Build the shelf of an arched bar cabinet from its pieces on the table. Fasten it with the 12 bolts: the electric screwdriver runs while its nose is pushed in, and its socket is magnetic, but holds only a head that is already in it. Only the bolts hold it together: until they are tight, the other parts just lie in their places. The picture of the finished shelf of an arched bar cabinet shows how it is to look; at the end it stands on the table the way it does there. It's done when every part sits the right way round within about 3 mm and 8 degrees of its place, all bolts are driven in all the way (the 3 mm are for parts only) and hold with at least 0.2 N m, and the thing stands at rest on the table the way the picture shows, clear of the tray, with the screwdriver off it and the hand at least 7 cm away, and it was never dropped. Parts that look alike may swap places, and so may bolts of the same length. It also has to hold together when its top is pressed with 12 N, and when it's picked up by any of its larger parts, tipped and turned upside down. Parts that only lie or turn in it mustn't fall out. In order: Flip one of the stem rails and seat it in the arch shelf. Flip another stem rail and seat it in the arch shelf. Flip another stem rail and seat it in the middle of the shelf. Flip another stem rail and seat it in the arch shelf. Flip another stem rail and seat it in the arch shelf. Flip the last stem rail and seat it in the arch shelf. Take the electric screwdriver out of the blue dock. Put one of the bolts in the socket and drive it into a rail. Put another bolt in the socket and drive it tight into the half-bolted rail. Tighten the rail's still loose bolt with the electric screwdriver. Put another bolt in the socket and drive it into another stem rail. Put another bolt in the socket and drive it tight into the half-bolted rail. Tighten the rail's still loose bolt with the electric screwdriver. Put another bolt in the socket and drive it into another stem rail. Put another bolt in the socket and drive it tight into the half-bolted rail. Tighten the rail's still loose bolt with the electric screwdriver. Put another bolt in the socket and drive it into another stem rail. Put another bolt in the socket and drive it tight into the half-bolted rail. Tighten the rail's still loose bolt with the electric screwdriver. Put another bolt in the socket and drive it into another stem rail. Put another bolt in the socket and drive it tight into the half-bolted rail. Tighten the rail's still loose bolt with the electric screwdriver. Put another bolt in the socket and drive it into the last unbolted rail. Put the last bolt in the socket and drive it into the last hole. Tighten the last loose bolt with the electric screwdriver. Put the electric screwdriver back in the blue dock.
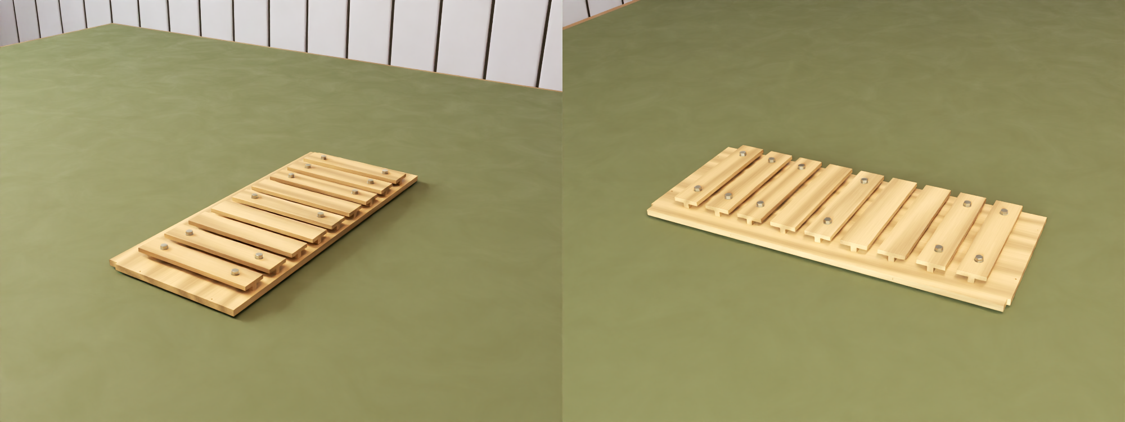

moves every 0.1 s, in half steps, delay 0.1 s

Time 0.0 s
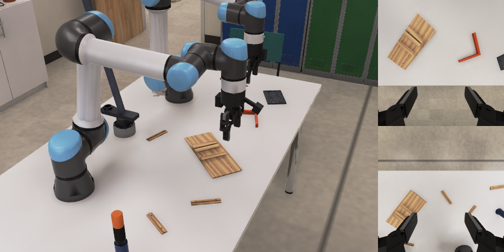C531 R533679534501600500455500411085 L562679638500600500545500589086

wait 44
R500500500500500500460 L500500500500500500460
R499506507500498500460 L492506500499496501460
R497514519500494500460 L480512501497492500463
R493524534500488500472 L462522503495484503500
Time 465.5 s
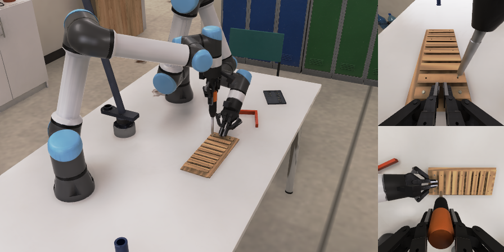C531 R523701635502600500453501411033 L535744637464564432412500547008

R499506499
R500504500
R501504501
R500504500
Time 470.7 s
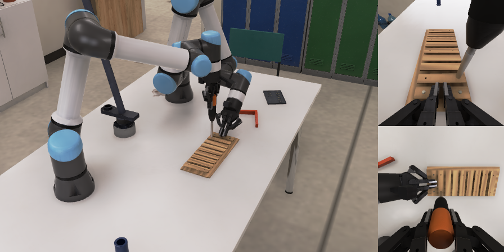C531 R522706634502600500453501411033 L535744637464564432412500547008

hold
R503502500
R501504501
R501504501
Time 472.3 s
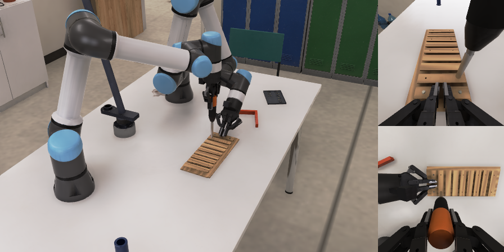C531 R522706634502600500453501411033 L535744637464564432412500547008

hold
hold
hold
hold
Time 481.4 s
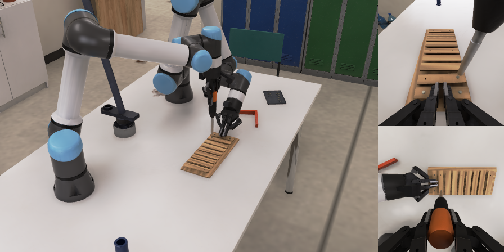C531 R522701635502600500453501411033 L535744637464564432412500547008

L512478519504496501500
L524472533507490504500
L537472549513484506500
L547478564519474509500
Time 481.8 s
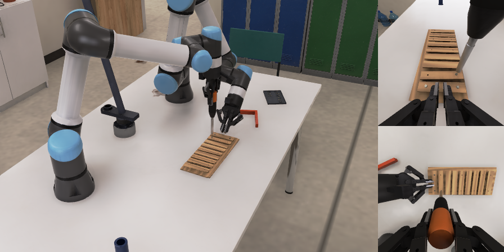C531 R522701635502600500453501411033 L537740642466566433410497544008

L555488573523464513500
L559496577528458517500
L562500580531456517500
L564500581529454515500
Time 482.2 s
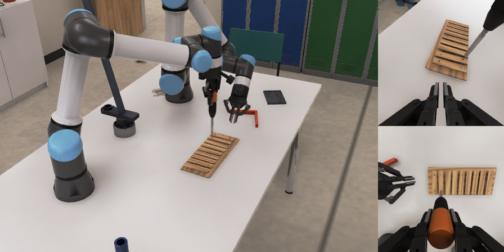C531 R522701635502600500453501412033 L549737657476573437403484518008

L564500584529454515500
L564500584528454517500
L564502584528454517500
L564502584528454514500
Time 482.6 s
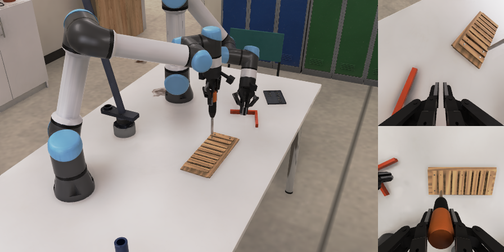C531 R522701635502600500453501411033 L563737674486583446406472481008

L563502586528454514500
L561500584526454513500
L561502584526454513500
L564502584525456511500
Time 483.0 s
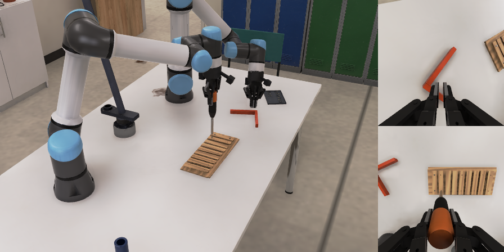C531 R522701635502600500453501411033 L576738692493591459422469446008

L564500581523456510500
L562500580525454509500
L564500581526454507500
L564500581524456506500
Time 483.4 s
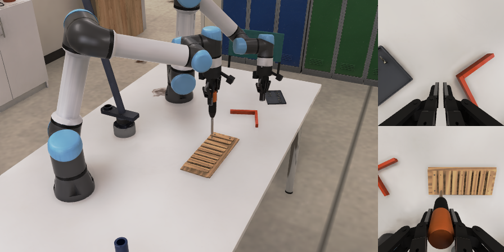C531 R522701635502600500453501411033 L590737710497596473447476419008

L563498583524456506500
L560502580523456504500
L557508578521460503500
L546512565517466502500
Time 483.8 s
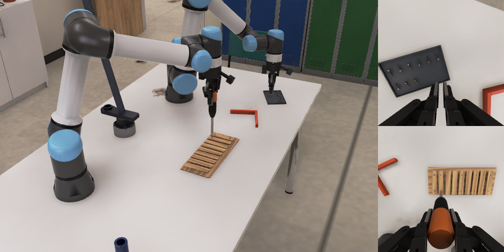C531 R522701635502600500453501411033 L604737727499599489478489403008

L535516550514474499500
L522518533510484498500
L509520516506492500500
L505514507
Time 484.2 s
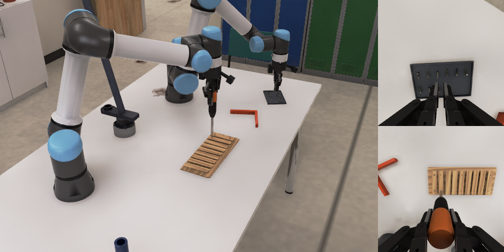C531 R522701635502600500453501411033 L611741739499600498497498400008

hold
hold
hold
hold
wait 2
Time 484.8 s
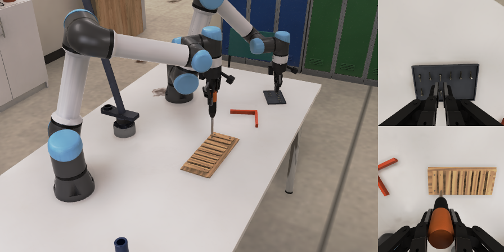C531 R522701635502600500453501411033 L612742739499600500498500400008

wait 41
L499504501
L499510501501502499500
L499516501
L501520501500504500500
L501520501
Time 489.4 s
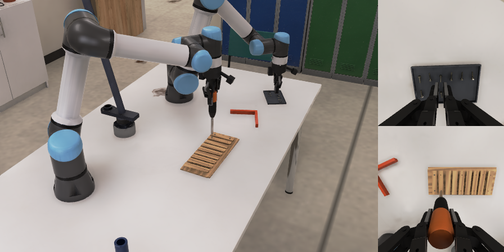C531 R522701635502600500453501411033 L612744740500600500498500400008

L501516501
L500510500
L500506500
L501504499
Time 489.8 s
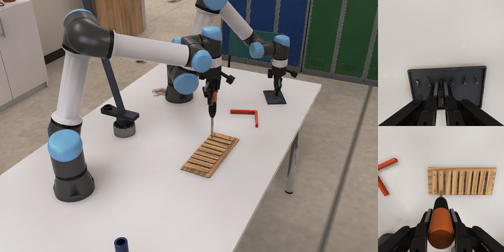C531 R522701635502600500453501411033 L612748740500600500496500400008

L503502497
L503500497
L504498498
L506500500
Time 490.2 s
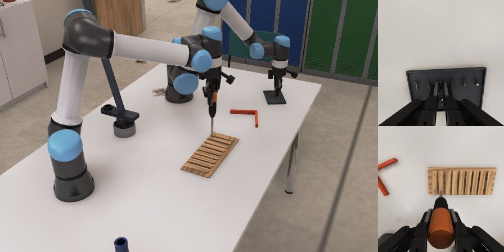C531 R522701635502600500453501411033 L613748739500600500496500400008

L503502500
hold
hold
L500500500500500500495
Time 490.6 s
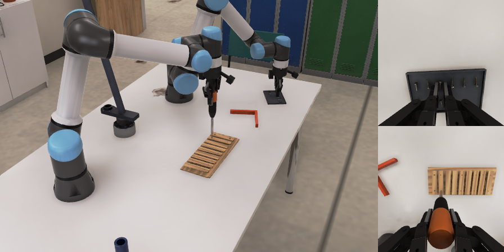C531 R522701635502600500453501411033 L613748739500600500496500400008

hold
hold
hold
hold
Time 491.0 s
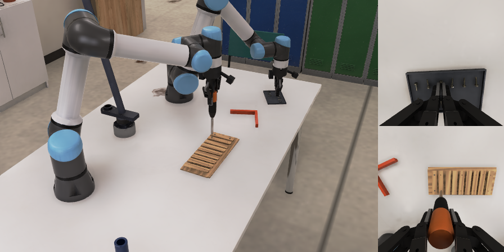C531 R522701635502600500453501411033 L613748739500600500496500400002

hold
hold
hold
hold
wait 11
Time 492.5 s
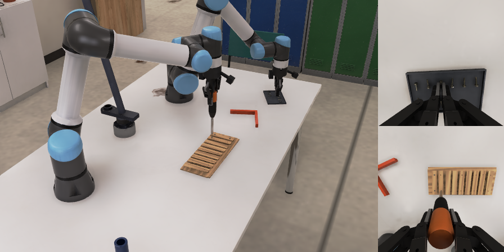C531 R522701635502600500453501411033 L613748739500600500496500400002

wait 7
R507496501507502498500 L500498500
R518496500521504492500 L500490500
R533494502539504481500 L497482495500502500500
R546494506555502471500 L492474488497508500500
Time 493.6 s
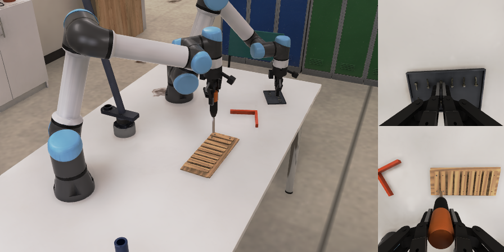C531 R524701635505600507452508413033 L613747739500600500496500400002

R548492506558500469500 L483474477493518502500
R540492503547498472500 L470476462487528502500
R526492501529498480500 L456486444482540502500
L445492429476550503500
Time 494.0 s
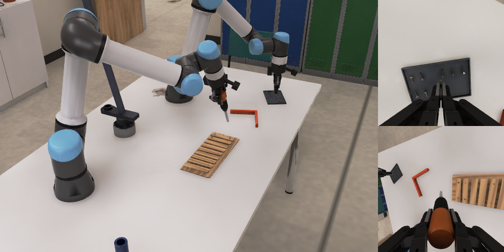C531 R533700636524588542458548423033 L609742734498600495484495402002

R503498500504498498500 L438498423473556503500
L435500420470558500500
L435502420469558496500
L438502423468556493500
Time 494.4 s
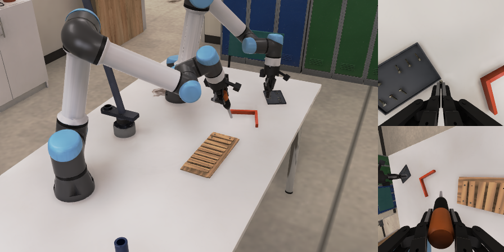C531 R535699636527584547461554425033 L596741718492597479447478418002

R500498500 L436502421467556492500
L433502419465556491500
L433502419465554488500
L433500419464554486500
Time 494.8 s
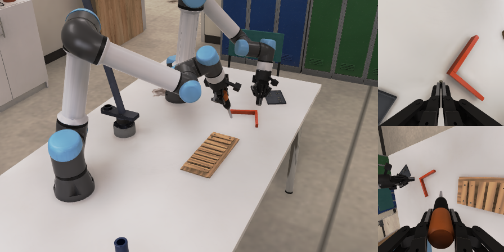C531 R535699636527584547461554425033 L582742701485591461417467454002

L435500420465552485500
L433500419464552484500
L435498420461550481500
L435498420461548478500
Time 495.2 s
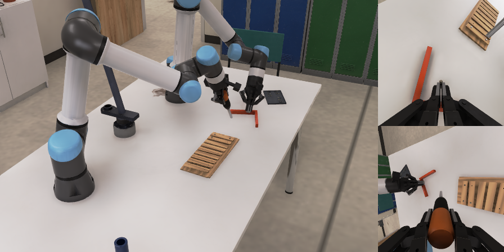C531 R535699636527584547461554425033 L567742684476581447404471499002

L438496423462546479500
L442494427465540482500
L453490439472532486500
L465486455480522490500
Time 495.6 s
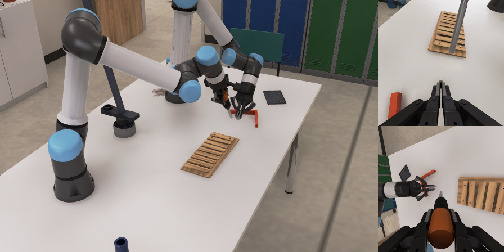C531 R535699636527584547461554425033 L553741667467570436407491537002

L479486470487512494500
L489488482494506497500
L495494493
L500498497
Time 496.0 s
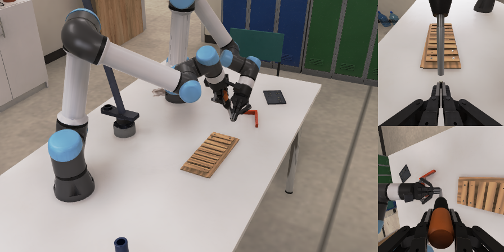C531 R535699636527584547461554425033 L548738660464565433412500548002

hold
L500500500
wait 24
L500498500
L500496497
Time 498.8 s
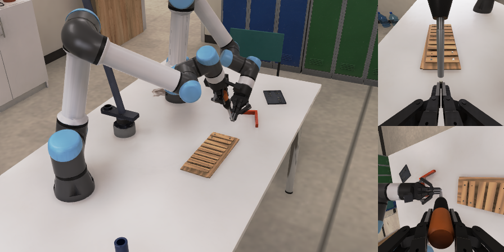C531 R535699636527584547461554425033 L548738660463565433412499548002

L500492497
L498486496
L498486496
L497490495
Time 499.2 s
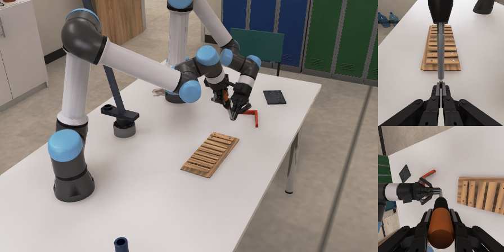C531 R535699636527584547461554425033 L548736659464565433412500548002

L497492495
L498492493
L500490494
L500492494
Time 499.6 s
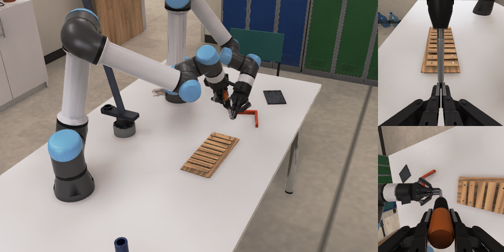C531 R535699635527584547461554425033 L547735658463565434412499548002

L498494496
hold
L501498499
L503500500
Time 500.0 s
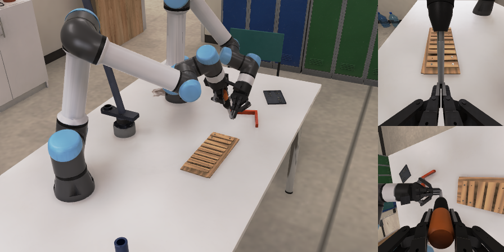C531 R535699635527584547461554425033 L547734658463565434412499548002

L501502501
L501504501
L501504501
hold
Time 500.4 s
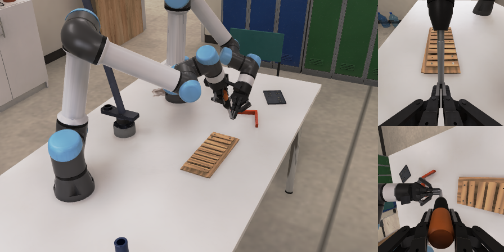C531 R535699636527584547461554425033 L547735658463565434412499548002

hold
hold
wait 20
L500500500500500500508
hold
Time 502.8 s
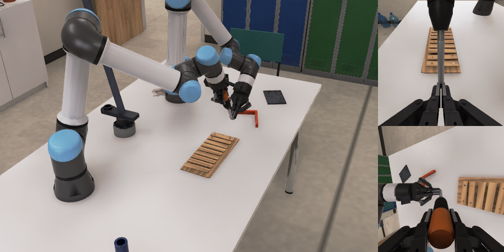C531 R535699636527584547461554425033 L547735658463565433412499548002

hold
hold
hold
hold
hold
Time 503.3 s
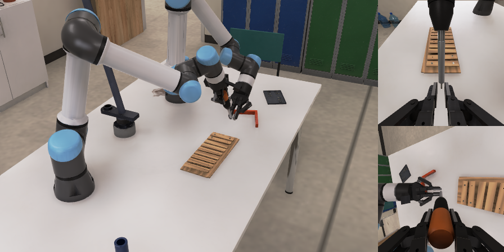C531 R535699636527584547461554425033 L547735658463565433412499548014

hold
hold
hold
hold
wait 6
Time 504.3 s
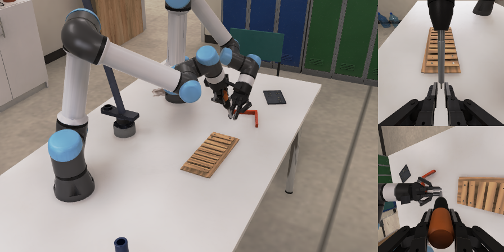C531 R535699636527584547461554425033 L547735658463565433412499548014

hold
hold
hold
hold
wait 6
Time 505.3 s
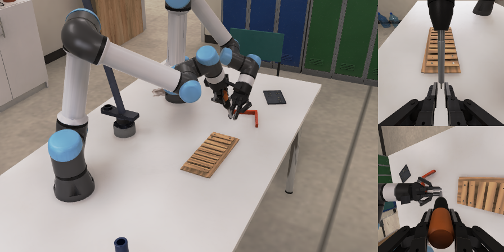C531 R535699636527584547461554425033 L547735658463565433412499548014

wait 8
R499496499 L500500503
R497490495 L503498505
R497486492 L505496507
R499486489493502505500 L499496499
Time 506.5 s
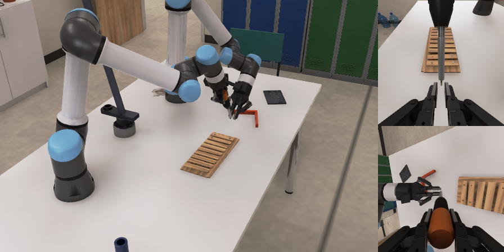C531 R534698635527584547461554425033 L548735659463565433412500548014

R503486484484502509500 L491500486500498500495
R507482480471502517500 L481506467
R511484475459502522500 L472512448501500499500
R514492475453500525500 L462518434
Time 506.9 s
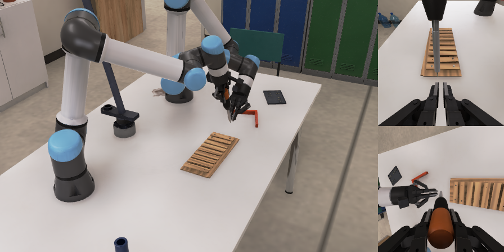C531 R535695631519593532455537419033 L545735654464565433412499547008

R516500476453498522500 L456522429
R513512482463498518500 L460524437
R509518490475498510500 L469524451497498500500
R505522494488498505500 L478524467
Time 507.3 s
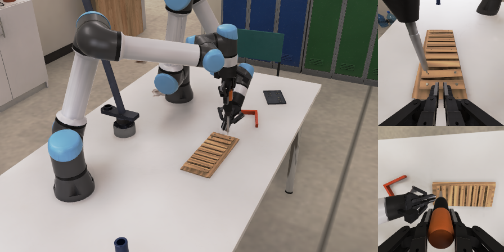C531 R538697627504600503452505412033 L537740641464566434412499548008

R501516499 L488522484
R500510500 L494520495
R500502500500500500500 L500516500
L501510501
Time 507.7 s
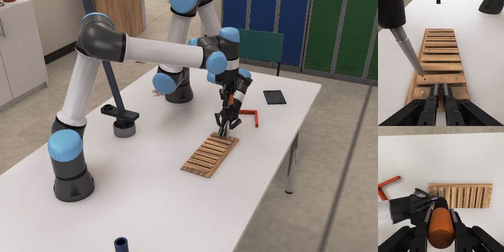C531 R539700626502600500453501412033 L534744637464565433412500547008

L500512500
hold
hold
hold
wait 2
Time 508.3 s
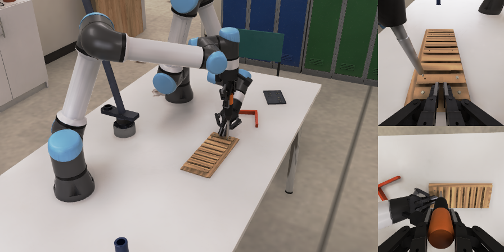C531 R539700626502600500453501412033 L534744637464564432412500547008

hold
hold
hold
hold
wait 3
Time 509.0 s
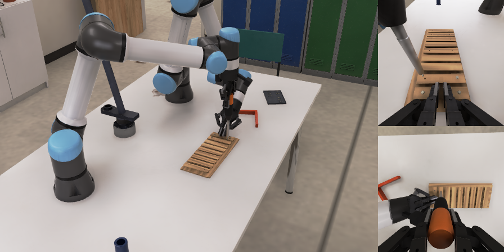C531 R539700626502600500453501412033 L534744637464564432412500547008

hold
hold
hold
hold
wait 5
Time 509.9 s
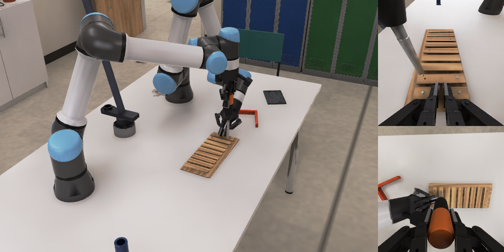C531 R539700626502600500453501412033 L534744637464564432412500547008

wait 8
R500500500
R500502500
R500504500
R499508501
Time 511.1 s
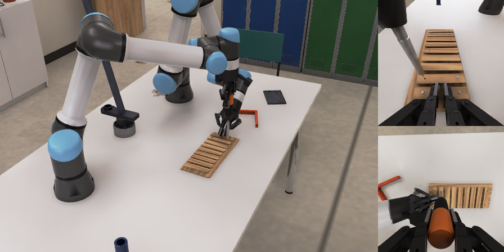C531 R539700626502600500453501412033 L534744637464564432412500547008

R499510501
R499510501
R499508499
R500506500
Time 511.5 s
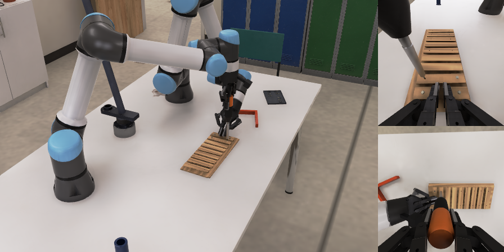C531 R539702626502600500453501412033 L534744637464564432412500547008

R500504500
R500502500
hold
hold
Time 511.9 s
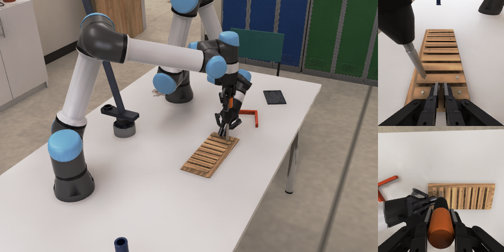C531 R538704626502600500453501412033 L534744637464564432412500547008

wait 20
R501500501
hold
R500502500
hold
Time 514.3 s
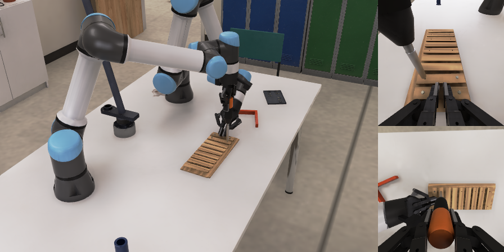C531 R539704626502600500453501412033 L534744637464564432412500547008

R500502500
hold
R499502499
hold
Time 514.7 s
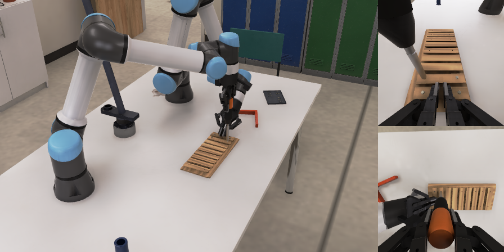C531 R539705626502600500453501412033 L534744637464564432412500547008

R499502499
R499504499
R499504499
R499502501
